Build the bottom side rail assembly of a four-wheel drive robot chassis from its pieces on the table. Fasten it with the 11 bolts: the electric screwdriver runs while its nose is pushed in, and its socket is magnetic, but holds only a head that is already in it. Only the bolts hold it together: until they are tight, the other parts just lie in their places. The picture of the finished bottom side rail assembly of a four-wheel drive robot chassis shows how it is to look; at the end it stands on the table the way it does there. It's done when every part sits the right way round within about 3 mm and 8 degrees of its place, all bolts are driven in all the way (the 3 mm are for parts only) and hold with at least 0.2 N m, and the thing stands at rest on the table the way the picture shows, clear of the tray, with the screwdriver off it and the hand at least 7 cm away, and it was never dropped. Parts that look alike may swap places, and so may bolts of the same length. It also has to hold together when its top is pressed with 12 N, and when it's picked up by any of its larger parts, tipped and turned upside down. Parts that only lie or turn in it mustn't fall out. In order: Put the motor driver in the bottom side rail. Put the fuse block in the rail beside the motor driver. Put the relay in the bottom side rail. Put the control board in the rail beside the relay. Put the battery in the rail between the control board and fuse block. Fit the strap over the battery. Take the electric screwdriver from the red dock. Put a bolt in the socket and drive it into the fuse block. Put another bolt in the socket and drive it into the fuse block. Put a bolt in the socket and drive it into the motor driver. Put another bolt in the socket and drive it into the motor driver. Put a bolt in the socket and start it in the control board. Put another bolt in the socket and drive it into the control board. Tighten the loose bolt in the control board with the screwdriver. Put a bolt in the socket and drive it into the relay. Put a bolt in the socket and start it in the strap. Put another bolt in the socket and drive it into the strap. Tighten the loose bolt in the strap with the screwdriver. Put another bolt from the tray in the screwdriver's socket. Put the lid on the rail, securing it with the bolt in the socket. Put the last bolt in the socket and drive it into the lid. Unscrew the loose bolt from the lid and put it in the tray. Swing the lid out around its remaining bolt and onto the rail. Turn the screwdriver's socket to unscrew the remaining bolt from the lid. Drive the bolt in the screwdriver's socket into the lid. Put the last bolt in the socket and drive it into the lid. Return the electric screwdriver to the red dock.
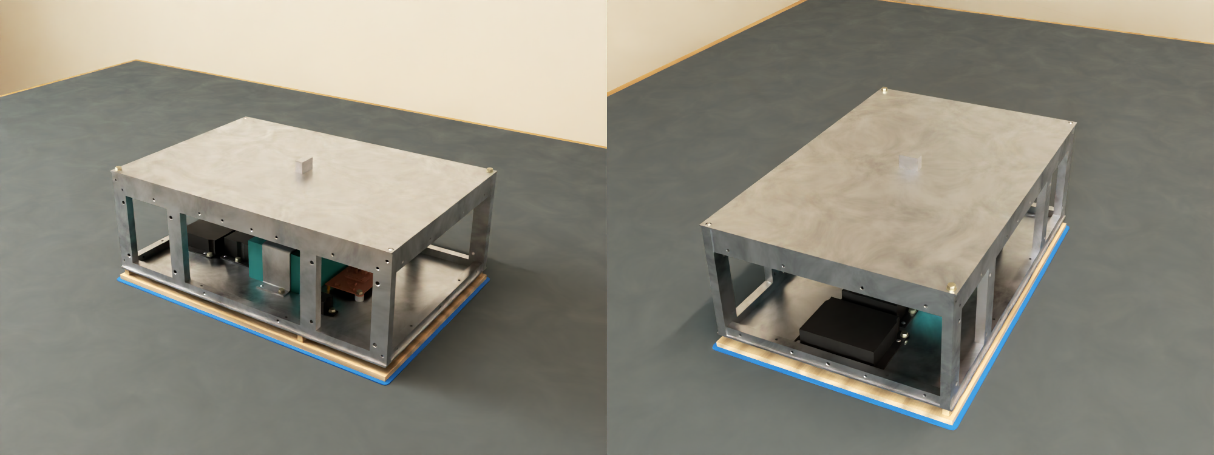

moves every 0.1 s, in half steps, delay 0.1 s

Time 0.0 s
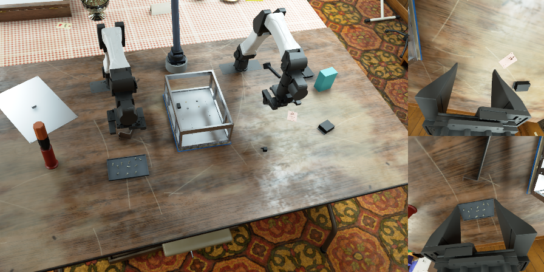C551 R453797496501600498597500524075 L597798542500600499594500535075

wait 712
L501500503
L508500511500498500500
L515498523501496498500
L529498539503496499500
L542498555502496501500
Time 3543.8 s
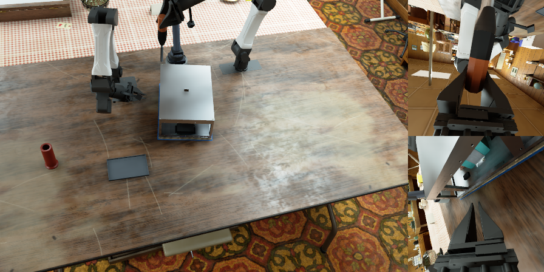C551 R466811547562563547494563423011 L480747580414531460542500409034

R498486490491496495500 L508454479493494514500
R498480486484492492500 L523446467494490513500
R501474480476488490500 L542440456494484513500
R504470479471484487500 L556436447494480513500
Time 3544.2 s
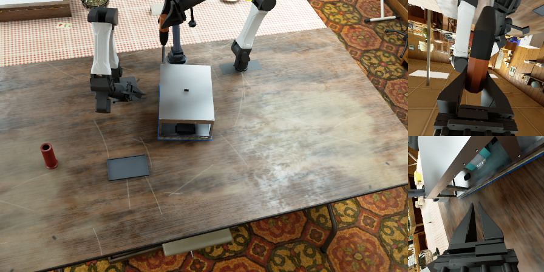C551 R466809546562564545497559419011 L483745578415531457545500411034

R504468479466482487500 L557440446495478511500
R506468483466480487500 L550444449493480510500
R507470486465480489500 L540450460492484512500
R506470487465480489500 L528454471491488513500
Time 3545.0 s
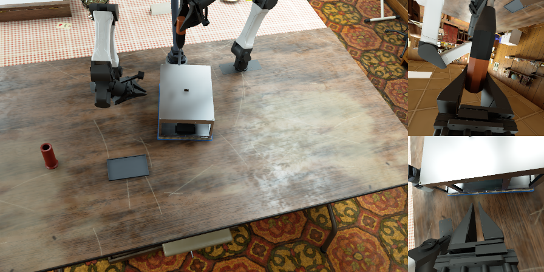C551 R467798540562573530525518405011 L499738566425531442561499421034

R504478497465476494500
R504480497465478494500
R504482496465476494500
R504482497465476494500
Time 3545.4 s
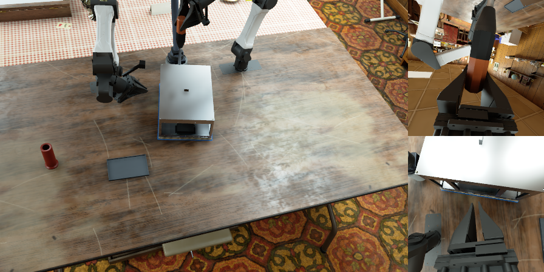C551 R468794540561576522540495408011 L499738566425531442561500420034

R503482499466476496500
R503484499466476496500
R504484500466476496500
R504486502463476497505
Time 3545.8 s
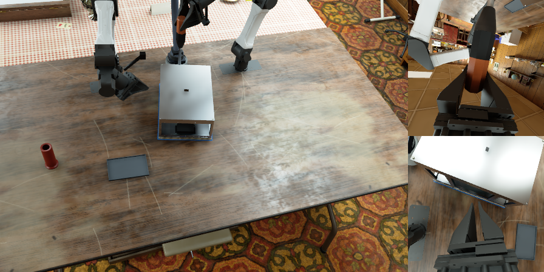C551 R469790539560579514553475419011 L499738566425531442561500420034

R504486502465476498500
R504486500465476498500
R504486500465478498500
R504484500465478498500
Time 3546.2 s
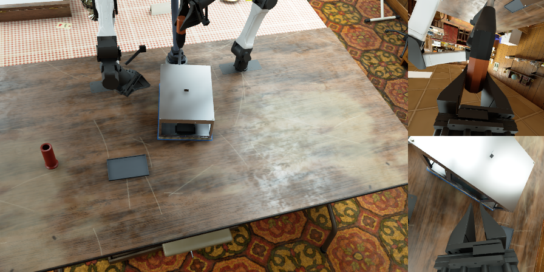C551 R469787540559580505564457436016 L499738566425531442561500420034

R504484500465476498500
R503486499464476500505
R503486499464478500500
R503486499462478499503
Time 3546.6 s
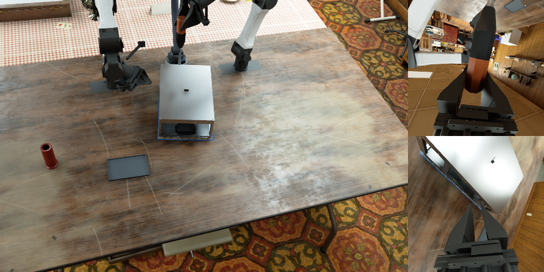C551 R470785540560580496572444458021 L499738566425531442561500420034

R504486500462478499500
R505486498464478500503
R506486496464478500500
R506486496464478500500
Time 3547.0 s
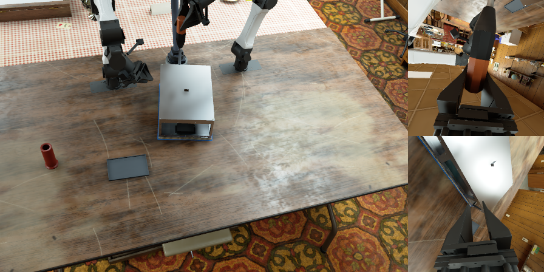C551 R471782540561578485576437483027 L499738566425531442561500420034

R508486497462478499500
R508484497462480499505
R507482499462480499500
R507482499462480501503
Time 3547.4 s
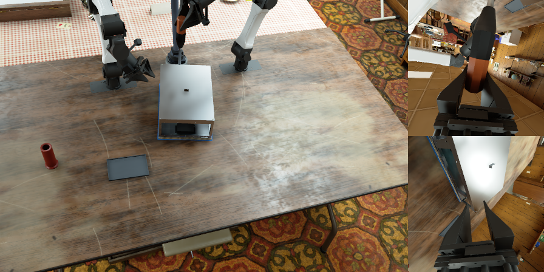C551 R472779540564573476576436509032 L499738566425531442561500420034

R509482500462480501500
R512482499462482499503
R511480501462482499500
R510478503461482498504
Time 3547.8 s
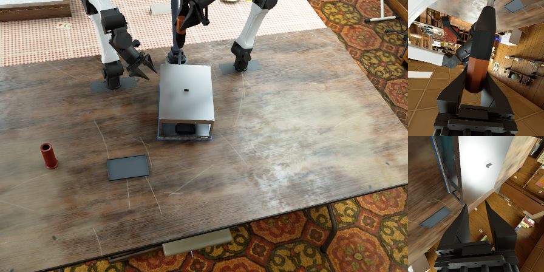C551 R474776541568566467574441534038 L499738566425531442561500420034

R512476504462482496500
R513476505462484496503
R513474505462484496500
R513472506460484495504
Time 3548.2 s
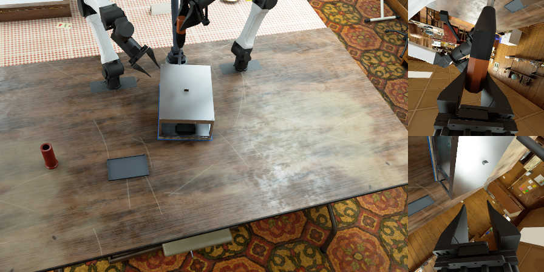C551 R476772542572557461568450553045 L499738566425531442561500420034

R513472509461484494500
R512472511462484492500
R513468513462484490500
R515466519462484490500
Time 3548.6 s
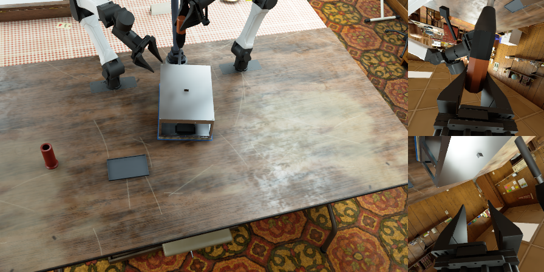C551 R479766544580541456559466573049 L499738566425531442561500420034

R518464522463484488500
R517464529462484486504
R516464535465482485500
R516464539468480484497
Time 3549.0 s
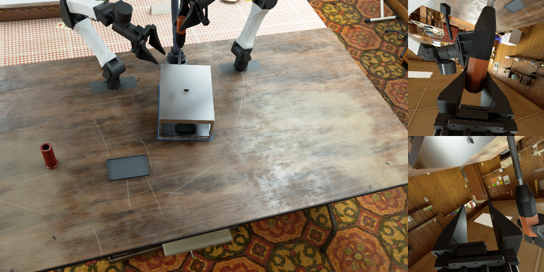C551 R482760549587524457547481586053 L499738566425531442561500420034

R514466547471478483500
R513468558473476482500
R510474561481474484500
R506480559487476487500
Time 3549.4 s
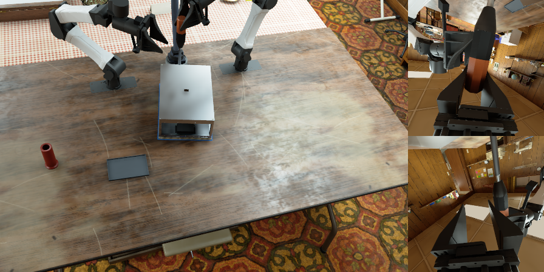C551 R484754559595506469532494595050 L499738566425531442561500420034

R502486546491482491500
R500490531494488495500
R499494515497494496500
R499498506
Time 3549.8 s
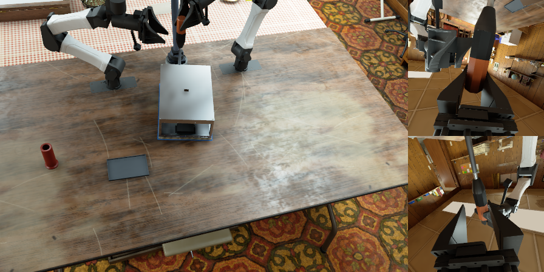C551 R485751568598498482518499598050 L499738566425531442561500420034

hold
hold
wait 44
R504500497
R508500497499502502500
